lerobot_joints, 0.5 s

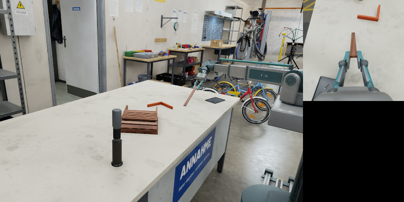R joints 28 86 137 137 45 -105 70, 708 -175 112, 5 75 -66, 100 -7 0, 18. Torso joints 580. Base. Camera 84 1434 540, 51 -80 -31, -83 -55 4
{"j1.pos": 28.1, "j2.pos": 86.3, "j3.pos": 137.2, "j4.pos": 137.2, "j5.pos": 44.7, "j6.pos": -105.2, "j7.pos": 70.4, "grip.pos": 19, "t1.pos": 580.0, "forward.pos": 0.0, "left.pos": 0.0, "turn_left.pos": 0.0}

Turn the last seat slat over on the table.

{"j1.pos": 24.2, "j2.pos": 87.1, "j3.pos": 126.9, "j4.pos": 126.9, "j5.pos": 22.7, "j6.pos": -95.6, "j7.pos": 70.0, "grip.pos": 17, "t1.pos": 580.0, "forward.pos": 0.0, "left.pos": 0.0, "turn_left.pos": 0.0}
